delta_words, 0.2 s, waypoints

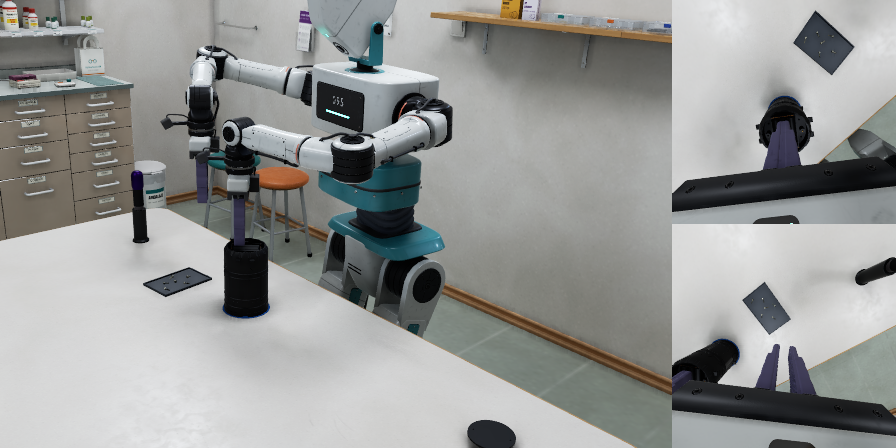R -324 591 1762, 0 100 0, -8 0 100, 17. L -203 627 1562, -1 100 0, -7 0 100, 0. Base. Camera 805, 1 35 94, 100 -4 0

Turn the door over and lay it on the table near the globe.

R tipaway 0 L right 4 up 15 near 4 ccw 1 open 28 B500500500
